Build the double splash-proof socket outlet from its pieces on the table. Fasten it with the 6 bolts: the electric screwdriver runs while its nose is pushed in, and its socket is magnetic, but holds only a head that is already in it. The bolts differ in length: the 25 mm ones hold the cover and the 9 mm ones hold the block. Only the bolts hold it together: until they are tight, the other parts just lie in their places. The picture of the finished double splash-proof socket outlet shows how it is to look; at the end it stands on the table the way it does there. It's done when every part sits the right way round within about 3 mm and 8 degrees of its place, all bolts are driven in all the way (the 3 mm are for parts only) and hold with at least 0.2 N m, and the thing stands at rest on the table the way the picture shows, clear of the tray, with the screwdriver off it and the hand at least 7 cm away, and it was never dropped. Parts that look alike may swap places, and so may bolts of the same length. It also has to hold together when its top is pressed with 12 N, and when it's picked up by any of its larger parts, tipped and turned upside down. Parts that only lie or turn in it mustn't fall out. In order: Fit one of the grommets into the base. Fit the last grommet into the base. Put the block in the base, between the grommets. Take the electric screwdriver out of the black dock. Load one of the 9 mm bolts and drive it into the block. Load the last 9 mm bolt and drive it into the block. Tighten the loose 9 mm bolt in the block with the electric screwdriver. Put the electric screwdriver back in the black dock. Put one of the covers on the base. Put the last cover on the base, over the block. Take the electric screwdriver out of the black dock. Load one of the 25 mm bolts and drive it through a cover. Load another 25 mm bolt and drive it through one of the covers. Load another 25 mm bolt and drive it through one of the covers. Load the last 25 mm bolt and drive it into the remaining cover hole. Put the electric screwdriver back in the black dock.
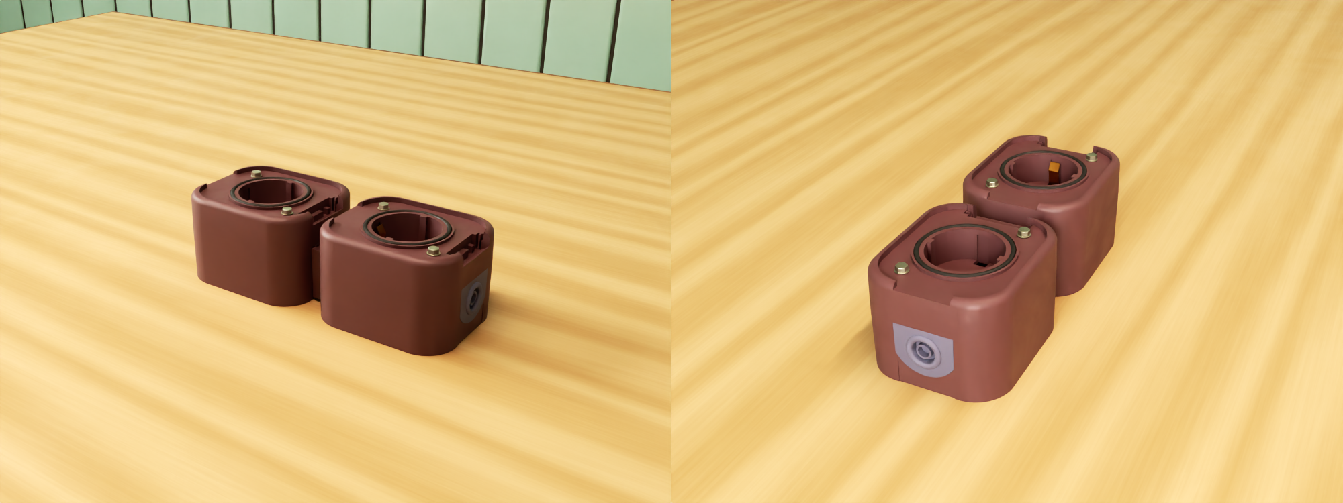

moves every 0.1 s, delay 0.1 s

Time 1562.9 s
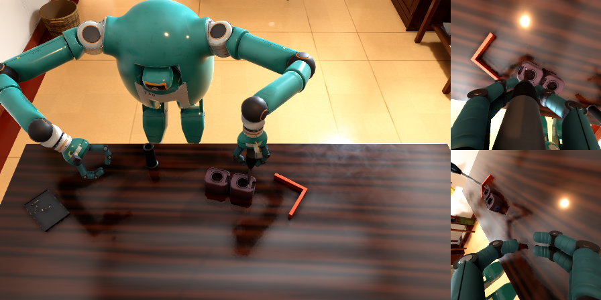C550 R400754446570571492439554442020t500481630i512518631m488518631e311709508 L520739442501600501401502484024t500521645i512480646m488479646e560693503

Li500511496
hold
hold
hold
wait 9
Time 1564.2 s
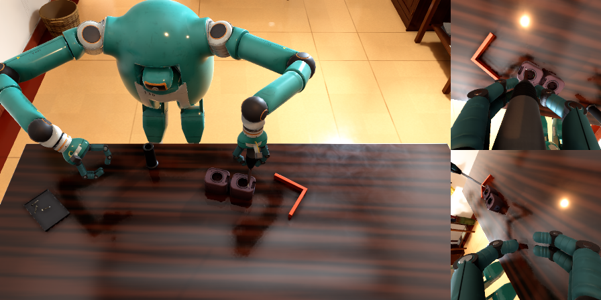C550 R400754446570571492439554442020t500481630i512518631m488518631e311709508 L520739442501600501401502484024t500521645i512481646m488479646e560693503

hold
hold
hold
hold
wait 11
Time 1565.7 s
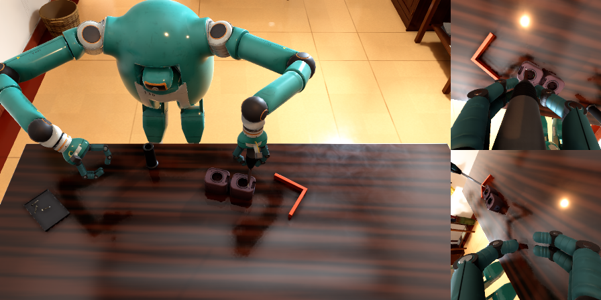C550 R400754446570571492439554442020t500481630i512518631m488518631e311709508 L520739442501600501401502484024t500521645i512481646m488479646e560693503

hold
hold
hold
hold
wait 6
